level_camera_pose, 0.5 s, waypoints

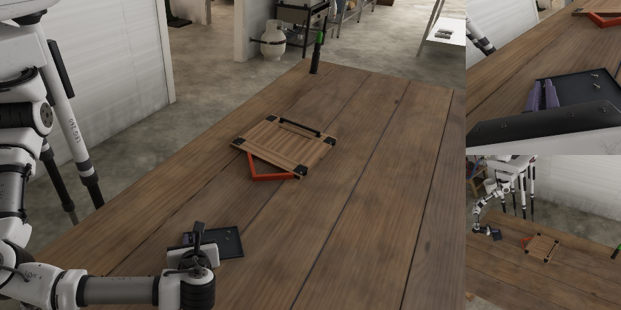R -105 653 513, -19 44 88, 98 0 21, 10. Base. Camera 672, 0 60 80, 100 0 0
R474663378481544588598500521010 B500500500

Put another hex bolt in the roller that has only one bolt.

R474665378
